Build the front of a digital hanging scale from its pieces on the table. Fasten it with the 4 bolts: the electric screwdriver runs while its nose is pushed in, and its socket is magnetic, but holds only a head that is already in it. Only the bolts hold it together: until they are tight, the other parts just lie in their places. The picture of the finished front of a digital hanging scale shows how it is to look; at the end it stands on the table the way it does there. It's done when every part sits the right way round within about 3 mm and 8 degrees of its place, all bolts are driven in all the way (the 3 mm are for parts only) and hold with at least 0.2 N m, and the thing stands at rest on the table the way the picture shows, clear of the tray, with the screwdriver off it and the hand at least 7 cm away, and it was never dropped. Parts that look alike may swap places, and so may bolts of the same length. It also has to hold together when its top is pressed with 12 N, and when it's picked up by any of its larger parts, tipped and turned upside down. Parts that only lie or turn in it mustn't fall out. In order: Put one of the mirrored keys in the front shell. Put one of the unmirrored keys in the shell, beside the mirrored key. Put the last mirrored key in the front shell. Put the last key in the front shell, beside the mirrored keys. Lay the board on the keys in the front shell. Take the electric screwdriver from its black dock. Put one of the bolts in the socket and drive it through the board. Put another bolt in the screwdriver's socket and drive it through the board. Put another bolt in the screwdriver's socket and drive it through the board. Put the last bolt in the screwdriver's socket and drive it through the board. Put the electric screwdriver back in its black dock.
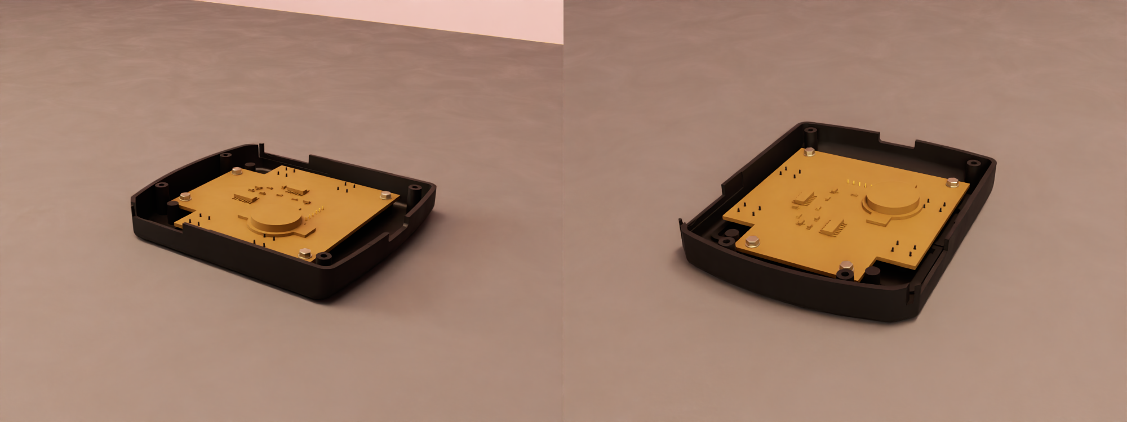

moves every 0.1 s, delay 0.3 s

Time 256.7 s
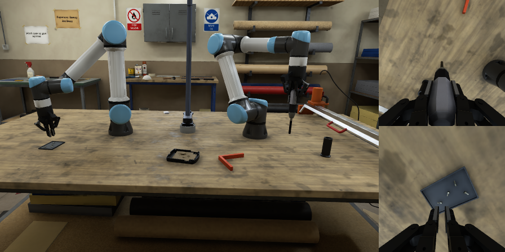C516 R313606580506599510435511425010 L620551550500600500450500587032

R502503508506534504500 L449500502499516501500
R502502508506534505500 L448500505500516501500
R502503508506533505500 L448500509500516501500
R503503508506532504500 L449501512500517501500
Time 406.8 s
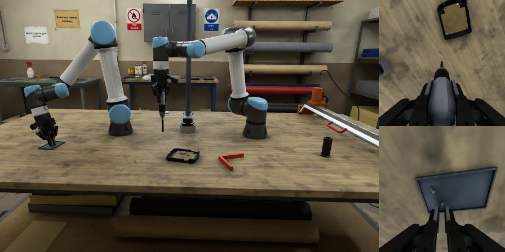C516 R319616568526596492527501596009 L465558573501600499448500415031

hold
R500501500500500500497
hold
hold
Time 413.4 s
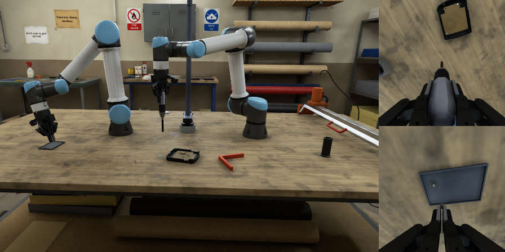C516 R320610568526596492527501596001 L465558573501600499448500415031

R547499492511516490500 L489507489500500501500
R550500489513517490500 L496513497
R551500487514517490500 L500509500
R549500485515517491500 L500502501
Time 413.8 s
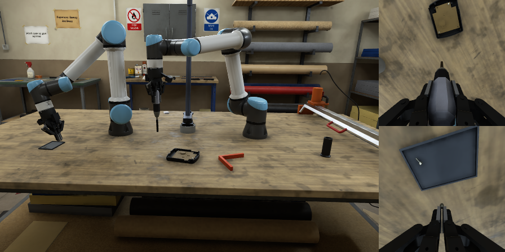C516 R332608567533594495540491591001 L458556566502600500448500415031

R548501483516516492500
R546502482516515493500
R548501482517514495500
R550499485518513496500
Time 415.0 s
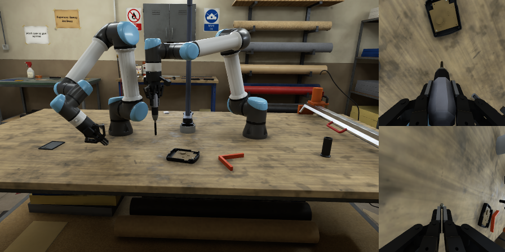C516 R398608554557575532575436516001 L457560565501600499448500415031

R549498510525510509500
R549498509525510511500
R549499506525509513500
R548500503525508514500
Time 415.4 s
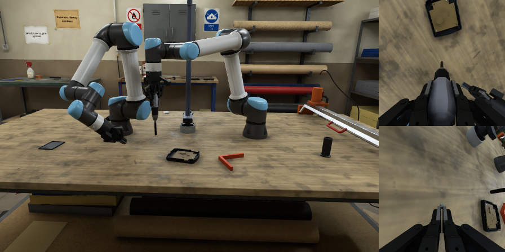C516 R420607558557567548581443483001 L457560565501600499448500415031

R544500501522507514500
R539500499519506513500
R529499498514505510500
R519500499510503506500
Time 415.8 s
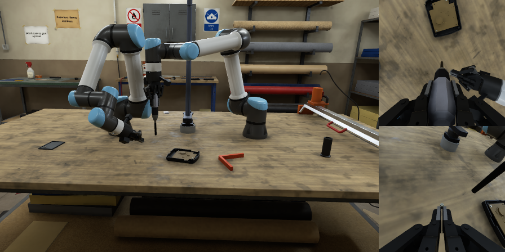C516 R441606561551556565586473456001 L457560565501600499448500415031

R510500499505502503500
hold
R501500499
hold
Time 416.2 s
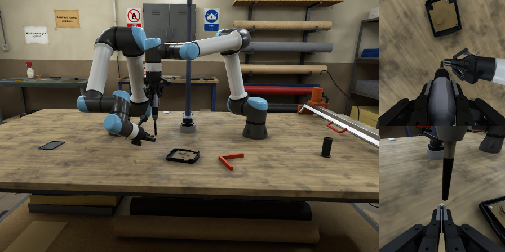C516 R454606561546549574585498448001 L457560565501600499448500415031

L500499500
hold
hold
hold
hold
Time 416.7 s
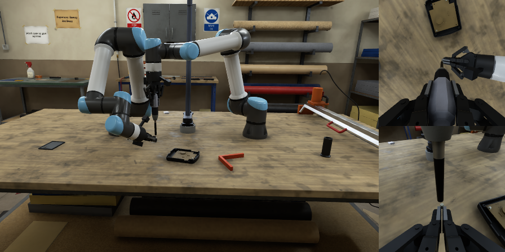C516 R455606561547549574585500447001 L457560565501600499448500415031

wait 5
L500500499
L499502498
L499503497500500499500
R499499500 L500503499
L500503500
L500502500
L500501500
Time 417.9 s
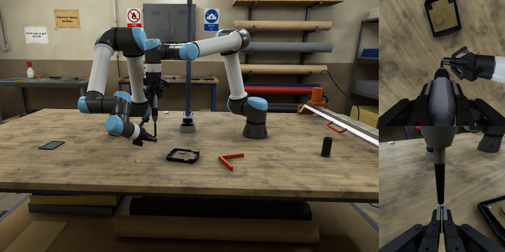C516 R455606561547549574585500447001 L457561564501600499448500415031

L500500500
hold
hold
hold
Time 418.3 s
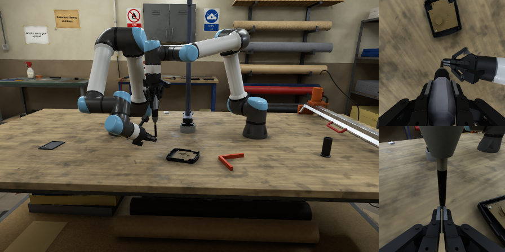C516 R455606561547549574585500447001 L457562564502600499448500415031

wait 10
L500498500500500501500
L501498500
hold
hold
hold
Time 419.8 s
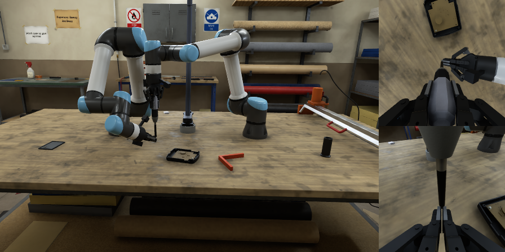C516 R455606561547549574585500447001 L457562564501600499448500415031

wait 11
L500499500500500501500
hold
hold
L501499500
hold
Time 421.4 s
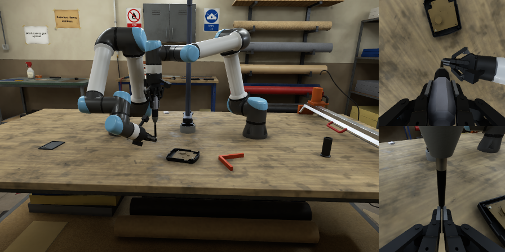C516 R455606561547549574585500447001 L457562564500600499448499415031

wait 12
L500500500
hold
L500500500
L500500500
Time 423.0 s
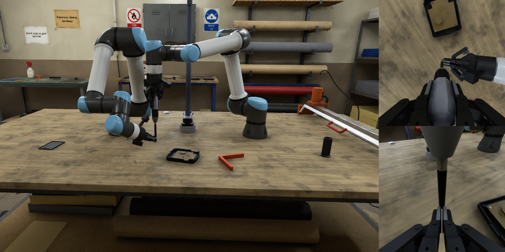C516 R455606561547549574585500447001 L457562564500600499448499415031

hold
L500500500
L500500500500503500500
L500500500500513500500
L500500500500522500500
L500500500500526500500
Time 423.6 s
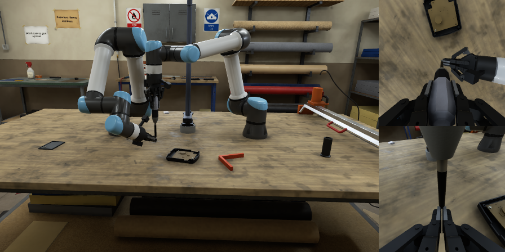C516 R455606561547549574585500447001 L457563564500600499447499415031

L500500499500527500500
L500500499500527500500
L500499500500527500500
L500499500500527500500
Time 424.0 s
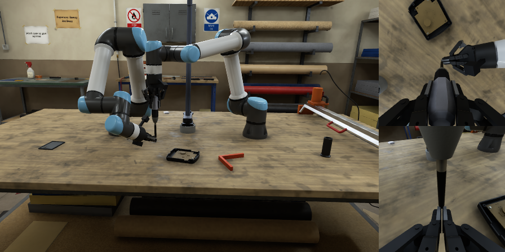C516 R455606561547549574585500447001 L457563564500600500422499437031

L500500500500527500500
L500500500500527500500
L499500500500527500500
L499499499500527500500
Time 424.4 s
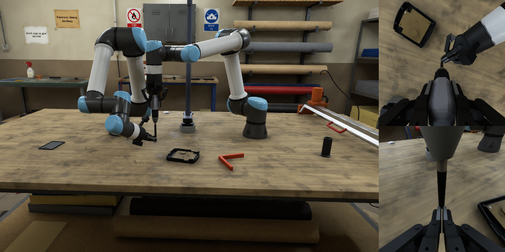C516 R455606561547549574585500447001 L457562564499600500403499474031

L500500500500525500500
L500500500500514500500
L500500500500504500500
hold
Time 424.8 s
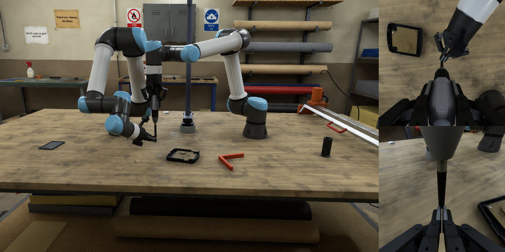C516 R455606561547549574585500447001 L457563564499600500401499516031

hold
hold
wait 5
L500499500500508500500
L499499500500520500500
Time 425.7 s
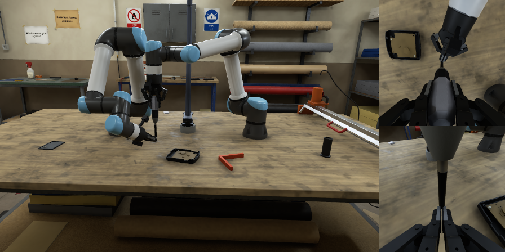C516 R455606561547549574585500447001 L457563564500600500403500523031

L499499500500526500500
L499500500500527501500
L500500500500527501500
R501500500 L500500500500527500500
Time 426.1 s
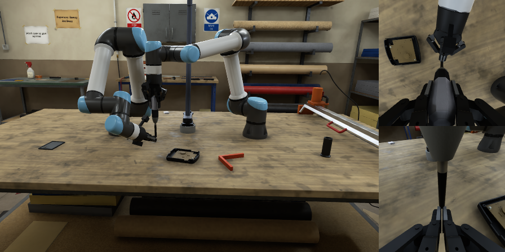C516 R455606561547549574585500447001 L457563564500600500409500542031

L499500500500527500500
L499500500500526501500
L499499500500519501500
L499499500500508501500
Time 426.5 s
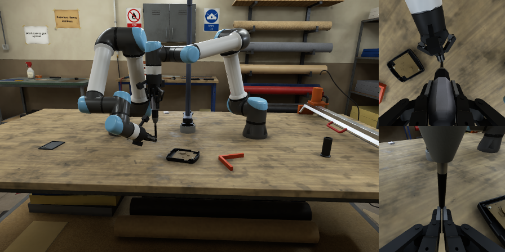C516 R455606561547549574585500447001 L457563564500600501434499575031

hold
L500500500
hold
hold
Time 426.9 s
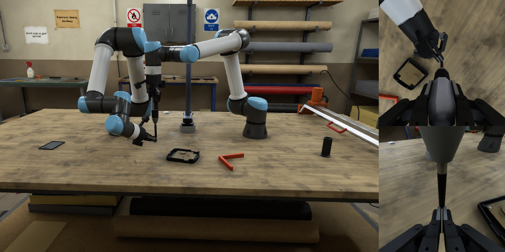C516 R455606561547549574585500447001 L457563564500600501452499588031

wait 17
R500500500500500500506
hold
R500500500500500500504
hold
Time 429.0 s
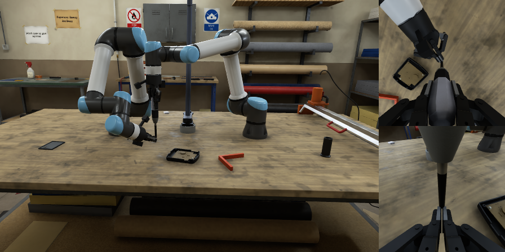C516 R455606561547549574585500447001 L457563564500600501452499588031

hold
R499499498
R498498496
R496496494
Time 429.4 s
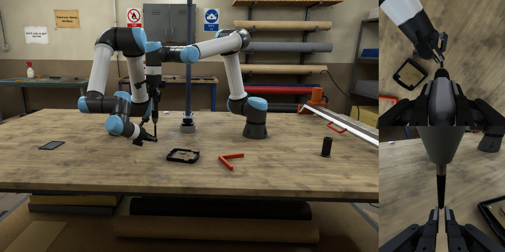C516 R455606561547549574585500447010 L457563564499600501452499588031

R497495491 L502499499500499500500
R507497487498500500500 L511499495500493500500
R518500484495500500503 L522500490500487500500
R528502479492501500503 L533501485500481500500
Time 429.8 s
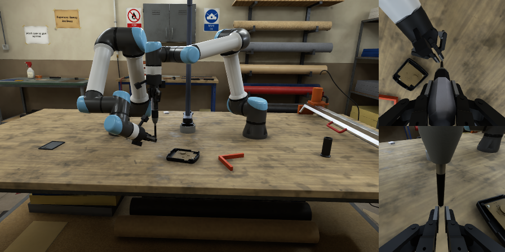C516 R454605560547549574585500447010 L457563564499600501452499588031

R535502474490501500497 L540501482500476499500
R538502472489501500500 L543501480500474499500
R538502471488502499500 L543501480499474499500
R538502471488502498500 L544501479499474500500
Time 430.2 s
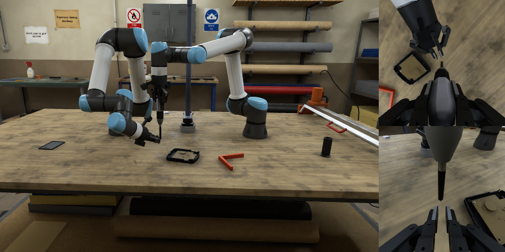C516 R461605552547554570584496447013 L466564560499600501437499577031

R536502473489501498500 L545501479500474500500
R530503478491501498500 L544502480500474499500
R522505484493502498500 L541502481500475499500
R513509491496502498500 L535503484500478499500
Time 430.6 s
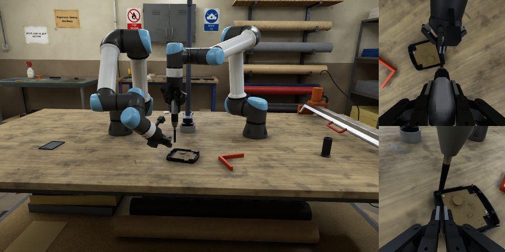C516 R478606540548564560584487447004 L485565551499600500412499547031

R506511496 L526504489500483499500
R502507498 L516508494499491499500
L507509497
L502507499
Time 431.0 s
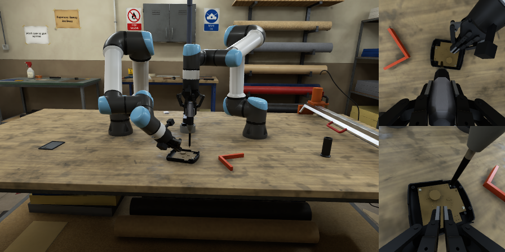C516 R488608533550568553583480448004 L503567543499600500401499511031

hold
hold
hold
hold
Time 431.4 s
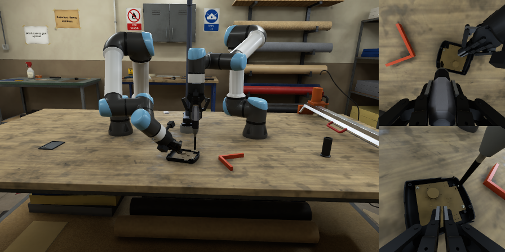C516 R489610533551568553583479448004 L508570542500600499400500503031

hold
hold
hold
hold
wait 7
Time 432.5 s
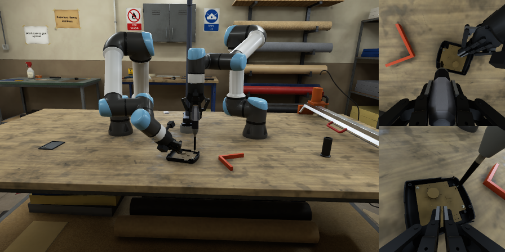C516 R489610533551568553583479448004 L507570542500600499400500503031

hold
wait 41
L501500501
L502502503
L502504503
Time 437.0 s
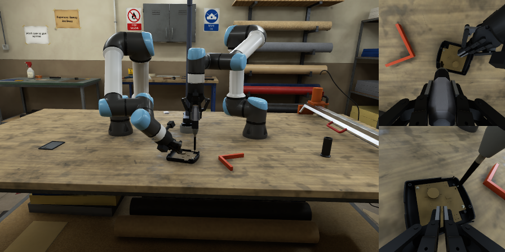C516 R489610533551568553583479448004 L507570542500600499400500503031

L501504501
L500503499
L499502499
L499502500
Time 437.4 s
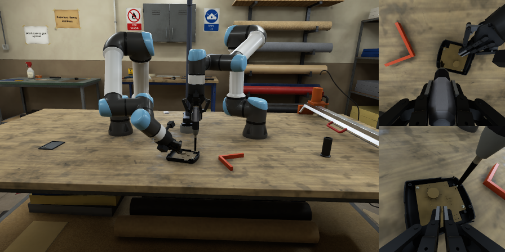C516 R489610533551568553583479448004 L508572543500600499400500503031

L500502500
L501502500
hold
hold
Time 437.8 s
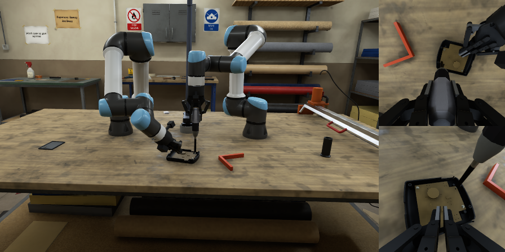C516 R489610533551568553583479448004 L508573542500600499400500503031

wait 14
L500500500
L500501500
L500502500
L500501500
L500501500
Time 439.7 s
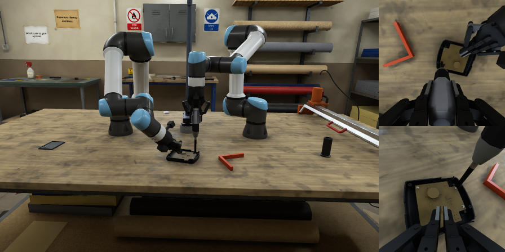C516 R489610533551568553583479448004 L508574542500600499400500503031

L500502500
L500502500
L500501500
L500501500
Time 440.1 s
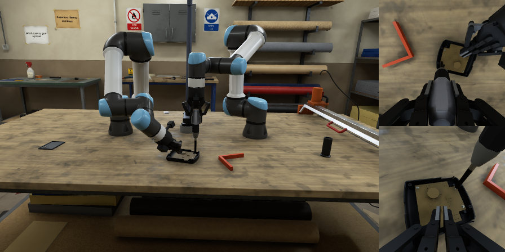C516 R489610533551568553583479448004 L508575542500600499400500503031

L500502500
L500502500
R500501500
hold
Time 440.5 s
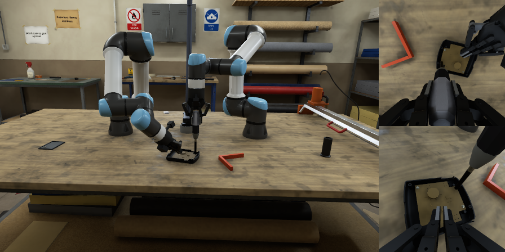C516 R489610533551568553583479448004 L508576542500600499400500503031

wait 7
R500501501
R500507503500501500500
R500512505500502500500
R500512504500502500500
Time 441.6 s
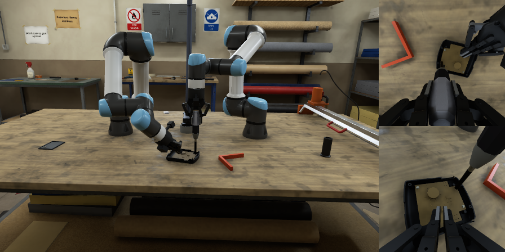C516 R489610533551568553583479448004 L508576542500600499400500503031

R501508502
hold
hold
hold
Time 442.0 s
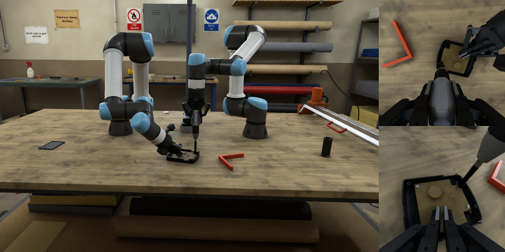C516 R489614534552568552581479446004 L508576542500600499400500503031

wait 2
L500503500
L500504500
L500504500
L500505500
hold
L500505501
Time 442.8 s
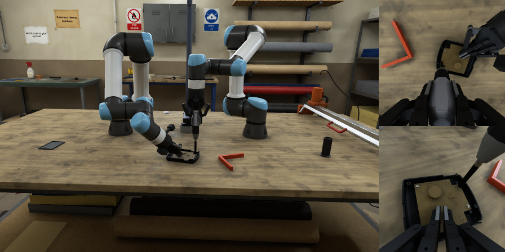C516 R489614534552568552581479446004 L508577542500600499400500503031

hold
L500505500
hold
L500505500
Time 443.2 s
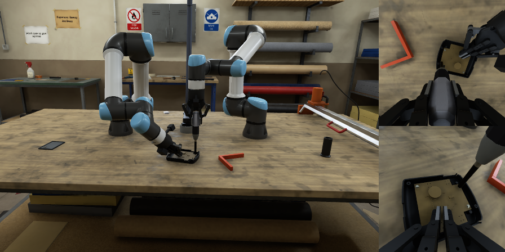C516 R489614534552568551581479446004 L508577542500600499400500503031

L500506501
hold
hold
hold
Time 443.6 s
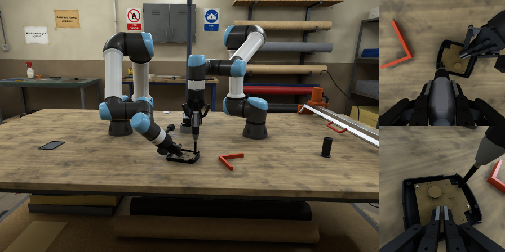C516 R489614534552568551581479446004 L508577542500600499400500503031

hold
hold
L500506500
hold
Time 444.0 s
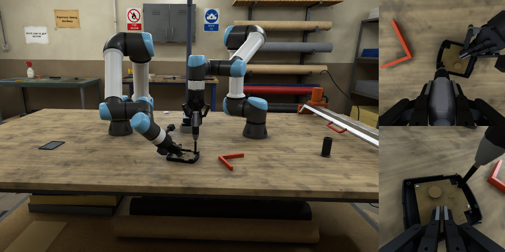C516 R489614534552568551581479446004 L508578542500600499400500503031

hold
hold
hold
hold
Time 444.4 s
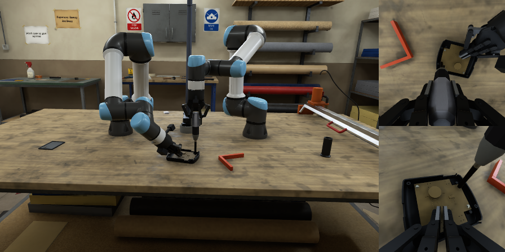C516 R489614534552568551581479446004 L508578542500600499400500503031

L501506501
hold
hold
hold
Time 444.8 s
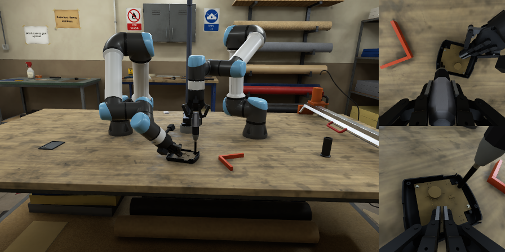C516 R489614534552568551581479446004 L508578542500600499400500503031

L500506500
hold
hold
hold
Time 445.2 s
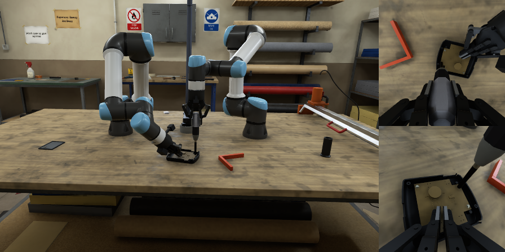C516 R489614534552568551581479446004 L508578542500600499400500503031

hold
hold
hold
hold
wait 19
